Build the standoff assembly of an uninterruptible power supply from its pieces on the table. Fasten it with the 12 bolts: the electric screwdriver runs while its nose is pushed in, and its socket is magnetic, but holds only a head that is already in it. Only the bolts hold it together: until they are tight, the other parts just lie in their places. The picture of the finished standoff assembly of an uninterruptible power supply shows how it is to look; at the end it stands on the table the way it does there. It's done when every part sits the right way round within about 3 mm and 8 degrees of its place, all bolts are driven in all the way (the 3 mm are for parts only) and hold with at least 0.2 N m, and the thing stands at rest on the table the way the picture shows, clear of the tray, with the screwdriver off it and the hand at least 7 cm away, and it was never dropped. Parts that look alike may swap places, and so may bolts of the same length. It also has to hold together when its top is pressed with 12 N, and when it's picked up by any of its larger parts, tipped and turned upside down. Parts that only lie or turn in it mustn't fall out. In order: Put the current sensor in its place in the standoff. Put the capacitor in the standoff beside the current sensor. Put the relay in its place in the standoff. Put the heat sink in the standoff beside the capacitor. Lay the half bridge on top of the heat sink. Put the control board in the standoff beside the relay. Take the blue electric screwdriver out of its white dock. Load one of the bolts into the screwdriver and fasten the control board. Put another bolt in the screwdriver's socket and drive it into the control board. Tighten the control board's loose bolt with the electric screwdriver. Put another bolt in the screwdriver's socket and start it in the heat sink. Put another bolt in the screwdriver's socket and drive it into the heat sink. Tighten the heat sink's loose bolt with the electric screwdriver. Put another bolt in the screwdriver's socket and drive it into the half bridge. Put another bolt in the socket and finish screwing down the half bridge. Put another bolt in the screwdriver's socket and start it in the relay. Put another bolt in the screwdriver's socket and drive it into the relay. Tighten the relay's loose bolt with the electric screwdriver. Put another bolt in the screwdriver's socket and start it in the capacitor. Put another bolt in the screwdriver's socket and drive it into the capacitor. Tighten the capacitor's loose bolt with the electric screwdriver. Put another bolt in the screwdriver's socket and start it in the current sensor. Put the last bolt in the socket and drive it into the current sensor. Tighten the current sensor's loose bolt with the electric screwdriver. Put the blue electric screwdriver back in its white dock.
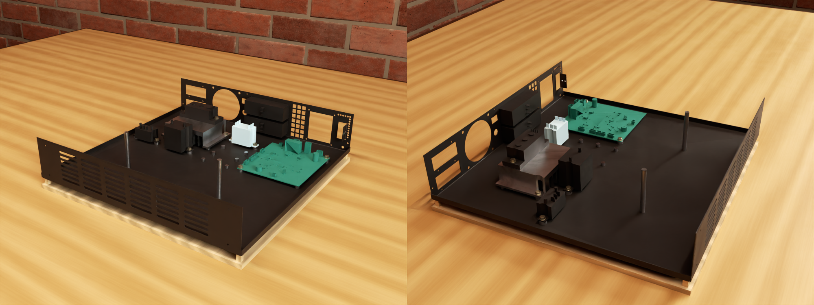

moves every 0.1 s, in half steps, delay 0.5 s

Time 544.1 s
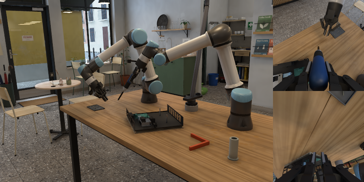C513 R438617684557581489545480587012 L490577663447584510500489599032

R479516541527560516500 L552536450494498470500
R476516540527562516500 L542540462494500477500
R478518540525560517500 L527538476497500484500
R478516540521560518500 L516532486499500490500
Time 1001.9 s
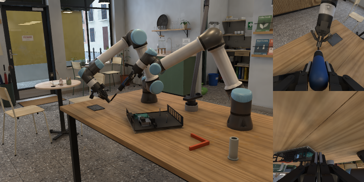C513 R444619677564576488519500598001 L478584671434574512502486599032

hold
L498502501
L497502499
hold
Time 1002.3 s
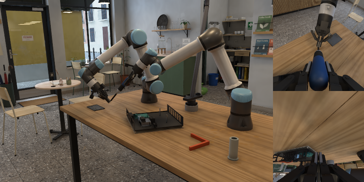C513 R444619677564576488519500598001 L478584671433574512502486599032

hold
hold
hold
hold
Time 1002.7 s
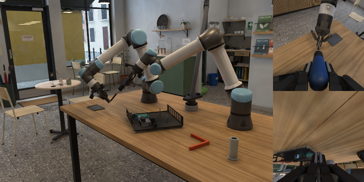C513 R444619677564576488519500598001 L478584671433574512502486599032

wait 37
L496504501
L494506502
L492506501
L494506500
L494506500
hold
L494506500
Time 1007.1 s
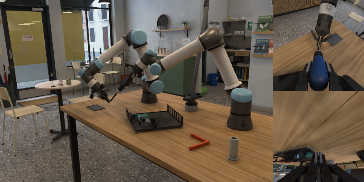C513 R444619677564576488519500598001 L478584671433574512502486599032

hold
L496504499
L500502500
L500500500
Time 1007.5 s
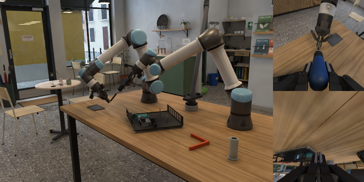C513 R444619677564576488519500598001 L477585672434574512502486599032

hold
hold
hold
hold
hold
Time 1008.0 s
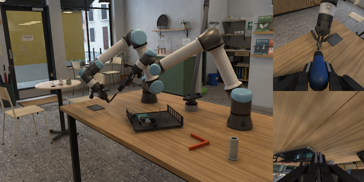C513 R444619678564576488519500598001 L478585671434574512502486599032

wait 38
L496504499
L494506500
L494508500
L494508500
hold
hold
hold
L496504501
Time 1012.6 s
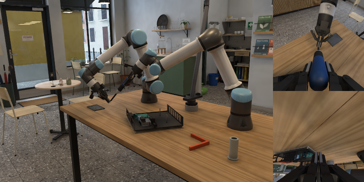C513 R444619677564576488519500598001 L477585671434574512502486599032

L498502501
hold
hold
hold
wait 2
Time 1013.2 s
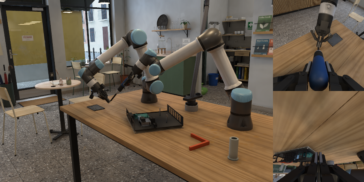C513 R444619678564576488519500598001 L477585672434574512502486599032

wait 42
L494508500
hold
L494508500
L494508500
hold
hold
L497504499
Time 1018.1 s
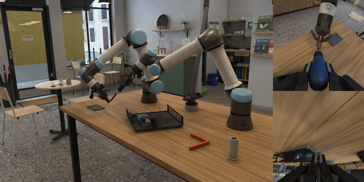C513 R444619678564576488519500598002 L477585672433574512502486599032

hold
hold
hold
hold
hold
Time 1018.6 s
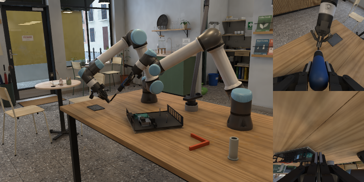C513 R444619678564576488519500598002 L477585672433574512502486599032

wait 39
L498502501
L504496499
L508492497
L506492498
L506490500
L508486499
L508488499
